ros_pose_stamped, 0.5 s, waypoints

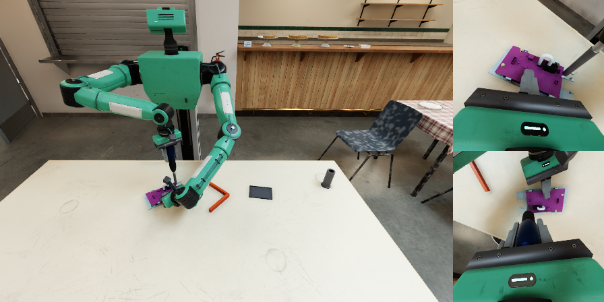R 544 61 958, 3 2 -100, 65 -76 0, 37. L 617 25 790, -55 -65 -53, -77 64 0, 0. Base. Camera 1297 309 1510, -83 0 -56, -1 100 1
right_pose: {position: {x: 0.5443, y: 0.0607, z: 0.9582}, orientation: {x: -0.938, y: -0.345, z: -0.017, w: 0.005}}
right_gripper: {position: 0.0372}
left_pose: {position: {x: 0.6165, y: 0.0250, z: 0.7901}, orientation: {x: 0.370, y: -0.792, z: 0.204, w: 0.441}}
left_gripper: {position: 0.0000}
base: {forward: 0.0000, left: 0.0000, turn_left: 0.000}

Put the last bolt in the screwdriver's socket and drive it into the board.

right_pose: {position: {x: 0.5427, y: 0.0597, z: 0.9477}, orientation: {x: -0.938, y: -0.345, z: -0.017, w: 0.005}}
right_gripper: {position: 0.0002}
left_pose: {position: {x: 0.6157, y: 0.0258, z: 0.7851}, orientation: {x: 0.371, y: -0.792, z: 0.203, w: 0.440}}
base: {forward: 0.0000, left: -0.0001, turn_left: 0.000}
